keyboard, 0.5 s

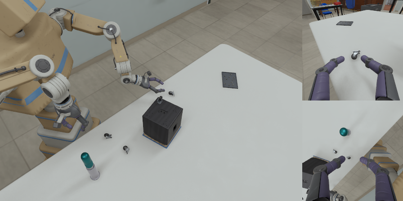R -311 728 487, 0 100 0, -98 0 21, 37, tips 0 -27 146, 0 26 146. L 51 968 941, 89 45 10, 11 1 -99, 42, tips 0 29 146, 0 -29 147. Base. Camera 1038, -1 76 65, 100 2 0

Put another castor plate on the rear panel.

L> d10 f31 s1 e1
